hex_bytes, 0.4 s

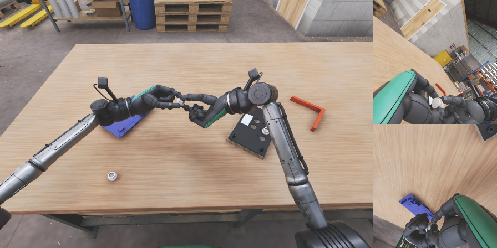R -4 358 384, -94 -1 35, -1 100 0, 7, tips 15 31 125, 15 61 126, 6 44 65, -10 42 57, -22 41 52. L -24 355 389, 95 0 -32, -32 0 -95, 11, tips 15 -28 125, 15 -64 126, 7 -44 65, -10 -42 58, -21 -41 52. Base. Head -1 42. Camera 516, 0 77 64, 100 0 0

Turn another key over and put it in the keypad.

800800800800800800FFF800800800800800800800800800800800800800800800800800800800800800DB57FC88681C7F278381D800800800800800800800800800800800800800800
